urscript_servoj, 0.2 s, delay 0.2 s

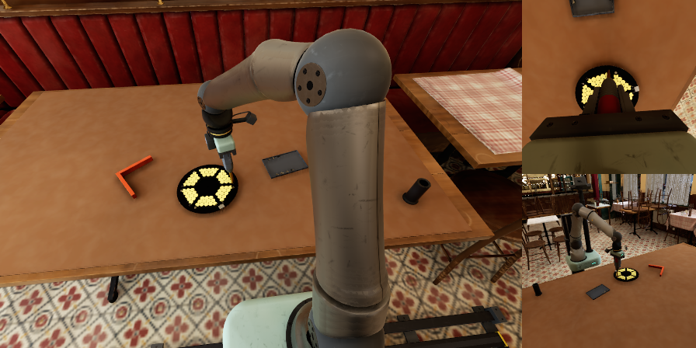R joints -3 27 26 101 -15 56 -70, 509 189 121, 0 -2 -100, -97 -24 0, 30. Torso joints 405. Base. Camera 6 140 652, 64 -7 -77, -12 -99 0
servoj([-0.0440, 0.4715, 0.4471, 1.7605, -0.2594, 0.9747, -1.2143])
rq_move(185)
set_torso([0.405])
set_base([0.000, 0.000, 0.0000])

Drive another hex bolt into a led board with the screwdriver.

servoj([-0.0368, 0.4830, 0.4486, 1.7699, -0.2523, 0.9556, -1.2214])
rq_move(255)
set_torso([0.404])
set_base([0.000, 0.000, 0.0001])
